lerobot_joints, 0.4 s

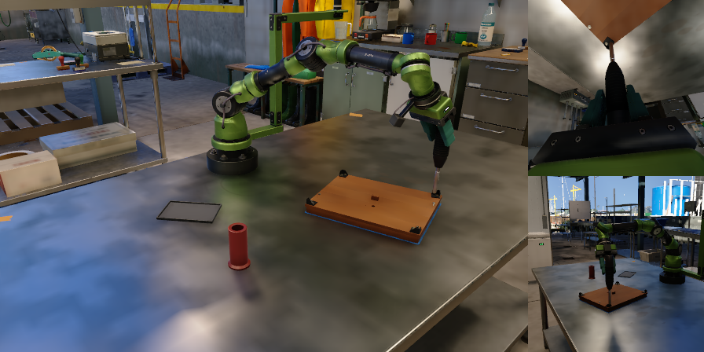R joints -29 56 -43 47 -81 -98 124, 578 240 192, 10 55 -83, -99 17 -1, 38. Camera 1079 -730 534, -71 57 -40, 63 78 -2
{"j1.pos": -28.6, "j2.pos": 56.2, "j3.pos": -43.0, "j4.pos": 47.4, "j5.pos": -81.3, "j6.pos": -97.8, "j7.pos": 124.0, "grip.pos": 40}

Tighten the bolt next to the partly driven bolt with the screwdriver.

{"j1.pos": -28.8, "j2.pos": 56.0, "j3.pos": -43.1, "j4.pos": 47.6, "j5.pos": -81.3, "j6.pos": -97.8, "j7.pos": 123.9, "grip.pos": 30}
